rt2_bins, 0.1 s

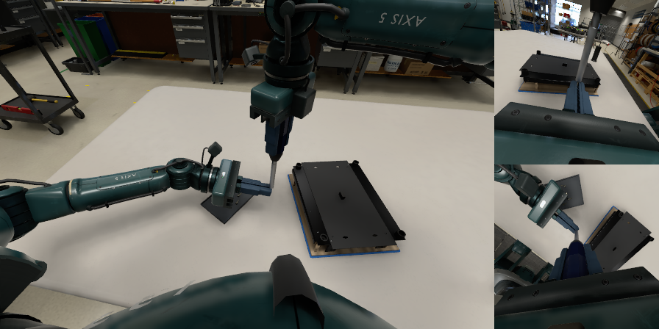R 416 10 1012, 0 0 -100, 86 -50 0, 29. L 416 21 868, 6 -99 -15, -100 -6 0, 2. Base. Head 10 45. Camera 110 14 1256, 70 12 -71, 17 -98 0

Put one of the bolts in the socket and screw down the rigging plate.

0 128 128 128 128 128 128 255 128 128 128 128 128 128 216 128 128 128 128 128
